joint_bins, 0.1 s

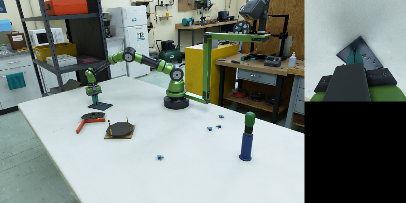R joints 35 59 -21 61 -1 74 21, 392 -401 16, 0 0 -100, -99 12 0, 6. Camera 946 965 590, -56 -73 -38, -77 63 -6

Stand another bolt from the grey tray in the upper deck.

128 127 128 128 127 130 127 10
